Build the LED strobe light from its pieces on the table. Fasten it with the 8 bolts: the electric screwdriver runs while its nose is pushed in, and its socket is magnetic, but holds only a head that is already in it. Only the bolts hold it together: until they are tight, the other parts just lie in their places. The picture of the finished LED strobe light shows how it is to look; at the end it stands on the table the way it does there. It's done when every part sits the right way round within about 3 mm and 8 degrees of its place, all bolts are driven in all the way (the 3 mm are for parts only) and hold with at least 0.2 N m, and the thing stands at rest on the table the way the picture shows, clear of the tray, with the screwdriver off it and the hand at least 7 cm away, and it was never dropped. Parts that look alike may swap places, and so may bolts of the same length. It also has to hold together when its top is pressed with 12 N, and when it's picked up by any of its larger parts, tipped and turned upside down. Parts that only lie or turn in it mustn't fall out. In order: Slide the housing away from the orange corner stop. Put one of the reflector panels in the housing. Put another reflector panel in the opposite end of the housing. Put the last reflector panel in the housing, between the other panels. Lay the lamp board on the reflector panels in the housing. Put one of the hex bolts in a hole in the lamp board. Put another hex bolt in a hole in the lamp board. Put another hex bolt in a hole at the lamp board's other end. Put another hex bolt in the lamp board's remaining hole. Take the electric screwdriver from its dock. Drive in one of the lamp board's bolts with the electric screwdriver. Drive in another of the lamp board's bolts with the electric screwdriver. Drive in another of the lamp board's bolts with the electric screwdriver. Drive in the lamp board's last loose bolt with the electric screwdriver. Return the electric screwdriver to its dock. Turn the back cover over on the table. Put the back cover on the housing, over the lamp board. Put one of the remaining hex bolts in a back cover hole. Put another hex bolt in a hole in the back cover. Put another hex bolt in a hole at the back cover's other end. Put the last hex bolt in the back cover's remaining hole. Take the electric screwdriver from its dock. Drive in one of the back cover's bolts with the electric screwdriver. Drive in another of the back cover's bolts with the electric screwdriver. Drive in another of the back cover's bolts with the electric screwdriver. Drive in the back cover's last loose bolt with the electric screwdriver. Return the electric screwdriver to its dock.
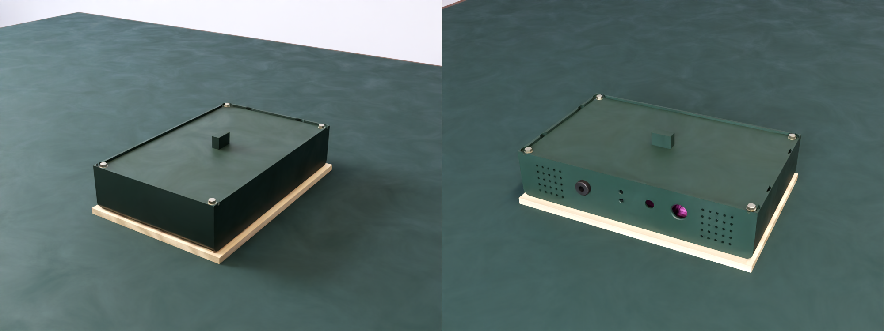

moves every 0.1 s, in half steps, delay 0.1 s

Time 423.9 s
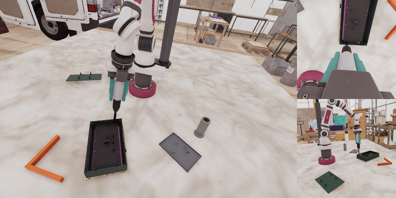C539 R478585351486599502404487476034

R488500497499500494500
R484500498498502491500
R482502498498502489500
R480502498500500490500
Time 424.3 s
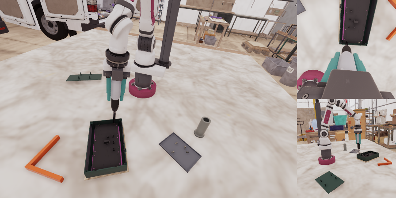C539 R476584351492600502403493477034

R480502498500500490500
R484502498498500489500
R485502501498498489500
R493504503
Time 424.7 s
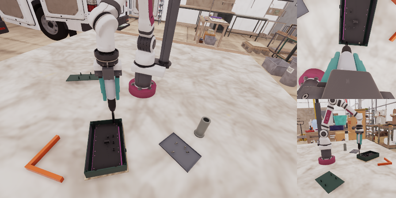C539 R472584350502600503403503477034

R505504505495498503500
R509504506494500507500
hold
hold
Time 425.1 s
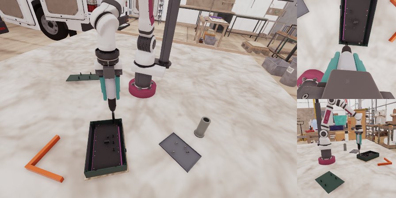C539 R473585351501600499403501476034

hold
hold
hold
hold
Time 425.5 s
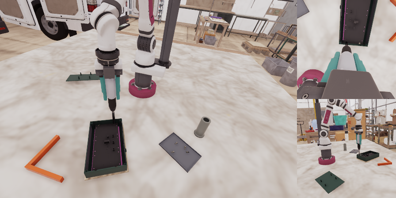C539 R473584351501600500403501476034

hold
hold
hold
hold
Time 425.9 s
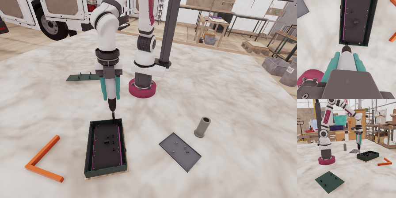C539 R473584351501600500403501476034

hold
hold
hold
R500504500
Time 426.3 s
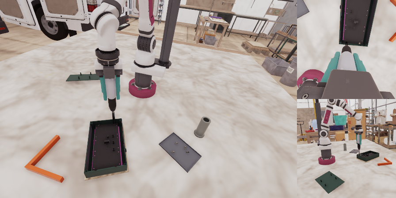C539 R473584351501600500403501476034

R500506500
R500508500
R500508500
hold
